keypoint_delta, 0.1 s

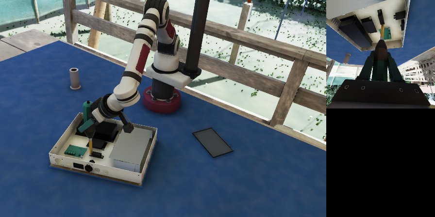R -188 625 741, -54 77 33, -52 0 -86, 34. Camera 768, 6 58 81, 100 -9 0

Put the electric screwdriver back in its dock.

R496481502483498474518498532
